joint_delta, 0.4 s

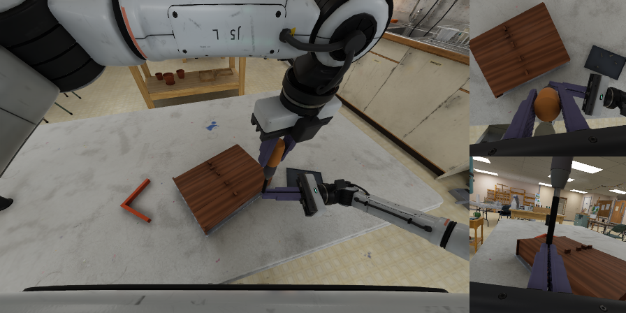R joints 32 54 -71 85 -13 62 -125, 380 -99 112, 0 100 0, 100 0 0, 3. L joints 108 -4 -89 88 -81 94 -67, 386 -88 288, 15 6 -99, 34 -94 0, 37. Torso joints 372. Base. Head 0 50. Camera 147 0 577, 64 0 -77, 0 -100 0

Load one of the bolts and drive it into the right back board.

R499499500499500500499515 L500501501503499498502490 B500500500
